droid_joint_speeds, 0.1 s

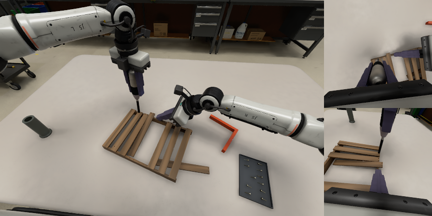R joints 67 29 -85 94 -104 42 -11, 510 58 41, 22 65 -72, 95 -31 1, 0. L joints 99 29 -94 79 -84 90 26, 545 158 160, 4 0 -100, -40 -92 -1, 36. Torso joints 303. Base. Head 6 48. Camera 146 9 510, 67 7 -74, 11 -99 0

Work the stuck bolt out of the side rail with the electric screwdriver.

[0.00, 0.00, 0.00, 0.00, 0.00, 0.00, 0.00, 1.00, 0.00, 0.00, 0.00, 0.00, 0.00, 0.00, 0.00, 1.00, 0.000, 0.000, 0.000, 0.00, 0.00, 0.00]
